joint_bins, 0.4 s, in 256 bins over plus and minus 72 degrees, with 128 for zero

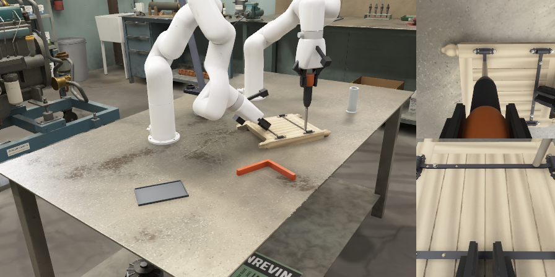R joints 51 32 -38 162 -48 -68 9, 374 -96 58, 38 65 -66, 86 -51 0, 14. L joints 159 -54 -91 92 -55 87 -141, 510 -10 229, 2 -2 -100, -52 -86 1, 37. Camera 1088 -1303 596, -58 71 -39, 78 62 -3

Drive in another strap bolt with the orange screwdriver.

128 128 128 128 128 128 128 41 128 128 127 128 128 128 128 0
